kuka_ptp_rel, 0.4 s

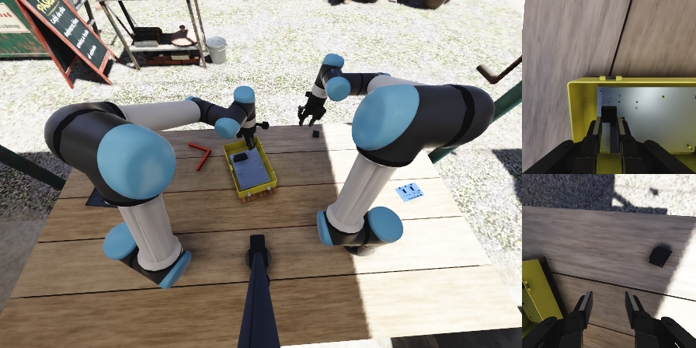R joints -3 14 103 109 80 -10, 583 -269 148, -13 19 -97, 9 -97 -20, 46. L joints 30 21 103 125 90 -44, 499 16 106, 1 -1 -100, -96 -28 0, 19. Camera -94 -4 847, 50 -3 -87, -6 -100 0

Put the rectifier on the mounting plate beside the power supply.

R: PTP_REL {A1 -3.09, A2 2.46, A3 3.05, A4 11.91, A5 8.63, A6 12.72}
L: PTP_REL {A1 -0.04, A2 1.52, A3 0.55, A4 1.64, A5 0.23, A6 -0.05}
L: GRIP(0.4)
